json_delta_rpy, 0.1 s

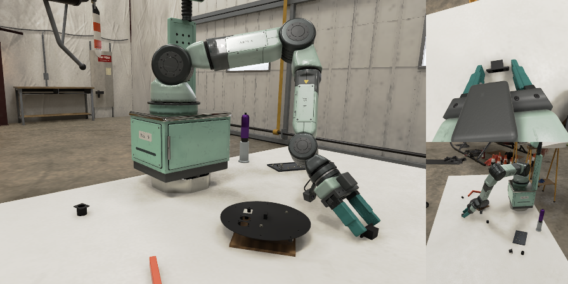R 545 118 784, 77 0 -64, -1 -100 0, 62. Camera 806 -572 1091, -74 65 -19, 66 75 2

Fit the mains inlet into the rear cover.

{}
